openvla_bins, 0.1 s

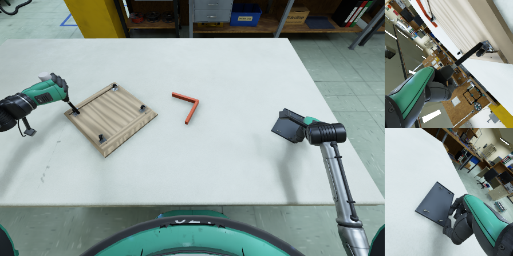R 395 31 621, 5 49 87, 63 -69 36, 2, tips 18 35 106, 18 59 108, 6 43 74, -10 40 66, -22 39 59. L -497 -178 610, -27 -76 60, -95 12 -28, 0, tips 35 -64 102, 20 -38 67, 6 -36 67, -9 -33 63, -22 -31 60. Base. Head 0 52. Camera 563, 0 -55 -84

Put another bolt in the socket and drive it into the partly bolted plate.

128 128 128 128 128 128 4 128 128 128 128 128 128 128 128 128 128 128 128 128 128 128 128 128 128 128 128 128 0 128 128 128 128 128 128 128 128 128 128 128 128 128 128 128 128 128 128 128 128
